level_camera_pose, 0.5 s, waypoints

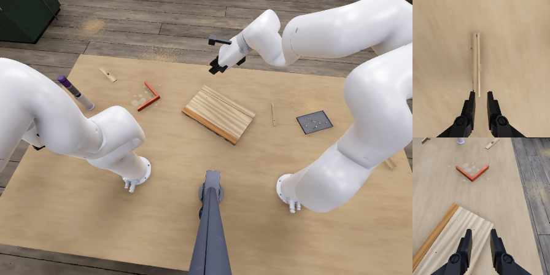R 39 584 599, -64 76 7, 11 1 99, 30. L -618 696 298, -1 100 -3, 44 3 90, 19. Camera 785, 0 91 41, 100 0 0
R510646400436576507511501599030 L346674324499600497544503590019

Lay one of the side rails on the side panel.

L348683327474581448536558573019
